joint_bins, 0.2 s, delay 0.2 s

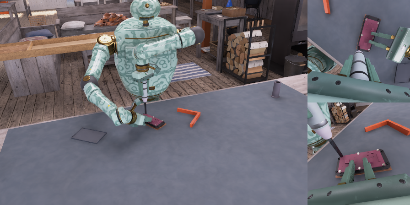R joints 78 26 -78 59 -85 109 -139, 512 -84 793, -54 68 -49, 78 63 1, 23. L joints 121 -2 -101 91 -101 93 99, 439 -80 912, 0 0 -100, 62 -79 0, 31. Torso joints 208. Base. Camera 1671 -249 1503, -87 15 -47, 20 98 -5

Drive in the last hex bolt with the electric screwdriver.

128 128 128 128 128 128 128 54 128 128 128 128 128 128 128 50 128 128 128 128
